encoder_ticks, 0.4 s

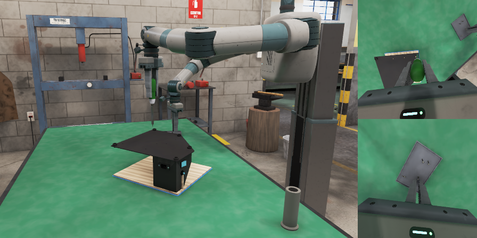R joints 71 45 -103 97 -108 66 34, 566 -282 24, 0 0 -100, 39 -92 0, 8. L joints 84 21 -80 84 84 -98 32, 672 88 294, 0 0 -100, -50 -87 0, 36. Torso joints 792. Base. Camera 579 1355 486, -2 -97 -24, -100 2 0
2851,2562,878,3154,815,2798,2440,8,3009,2292,1143,3005,2999,935,2409,36,792,0,0,2048

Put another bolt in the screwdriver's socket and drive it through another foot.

2843,2554,878,3138,812,2790,2434,9,3010,2292,1144,3005,3000,934,2409,26,792,0,0,2048
